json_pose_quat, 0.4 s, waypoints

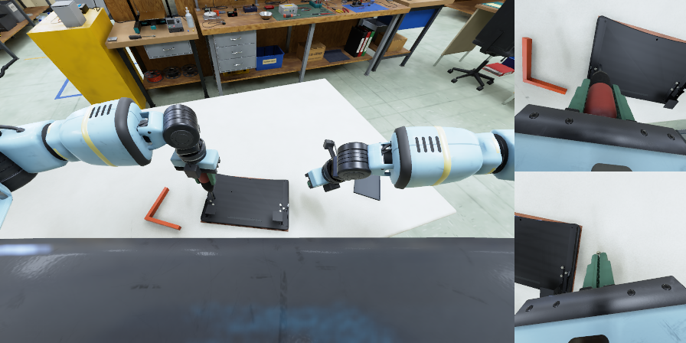R 448 -191 848, 26 16 -95, 31 -95 -8, 2. L 426 160 910, -2 0 -100, -11 -99 0, 36. Base. Head 0 56. Camera 150 0 1366, 56 0 -83, 0 -100 0
{"right": {"position": [0.448, -0.191, 0.848], "rotation": [0.061, -0.976, -0.149, -0.144], "gripper": 0.002}, "left": {"position": [0.426, 0.160, 0.910], "rotation": [0.000, -0.999, 0.054, 0.009], "gripper": 0.036}, "base": [0.000, 0.000, 0.000], "head": [-0.001, 0.978]}

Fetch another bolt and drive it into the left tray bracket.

{"right": {"position": [0.428, -0.047, 0.851], "rotation": [0.089, -0.922, -0.309, -0.213], "gripper": 0.000}, "left": {"position": [0.427, 0.160, 0.906], "rotation": [0.000, -0.999, 0.054, 0.006], "gripper": 0.000}}
